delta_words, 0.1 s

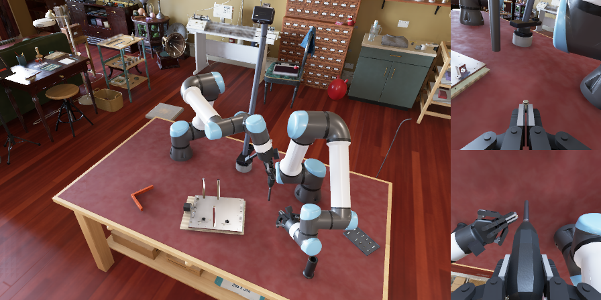R 229 919 1032, 35 94 -3, 9 0 100, 32. L 299 1142 975, -24 37 90, 94 -14 31, 2. Camera 1252, 1 61 79, 100 -2 0

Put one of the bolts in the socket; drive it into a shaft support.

R up 1 tipaway 0 close 10 L left 26 up 2 away 2 tipaway 5 cw 5 tipleft 5 close 1
